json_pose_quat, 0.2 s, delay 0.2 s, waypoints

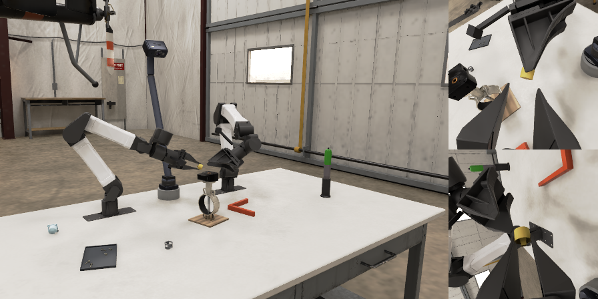R 191 30 179, 13 91 -40, 8 -42 -91, 21. L 210 80 195, -9 -86 -50, -78 37 -50, 39. Camera 1438 -815 511, -77 61 -17, 62 79 2
{"right": {"position": [0.191, 0.030, 0.179], "rotation": [0.541, -0.838, 0.003, -0.077], "gripper": 0.021}, "left": {"position": [0.210, 0.080, 0.195], "rotation": [0.252, 0.356, -0.789, 0.433], "gripper": 0.039}}

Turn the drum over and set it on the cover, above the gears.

{"right": {"position": [0.191, 0.030, 0.178], "rotation": [0.539, -0.839, 0.007, -0.073], "gripper": 0.011}, "left": {"position": [0.204, 0.065, 0.185], "rotation": [0.289, 0.341, -0.798, 0.404]}}
